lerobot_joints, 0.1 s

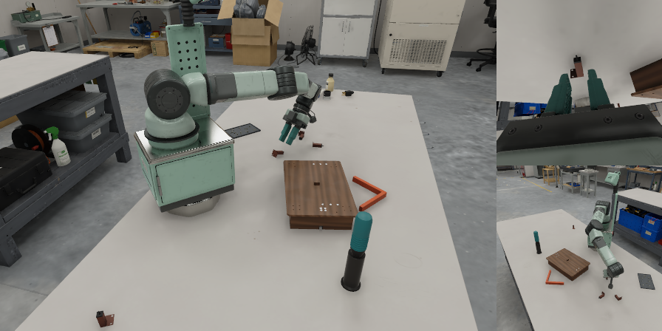R joints -82 91 60 52 -56 101 -156, -115 457 58, 15 -59 -79, 97 25 0, 28. Camera 920 -245 697, -76 39 -52, 46 89 -2
{"j1.pos": -82.0, "j2.pos": 91.1, "j3.pos": 60.1, "j4.pos": 52.0, "j5.pos": -55.6, "j6.pos": 100.7, "j7.pos": -156.0, "grip.pos": 30}

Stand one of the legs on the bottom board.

{"j1.pos": -80.2, "j2.pos": 91.8, "j3.pos": 59.4, "j4.pos": 56.2, "j5.pos": -55.8, "j6.pos": 97.7, "j7.pos": -153.9, "grip.pos": 30}
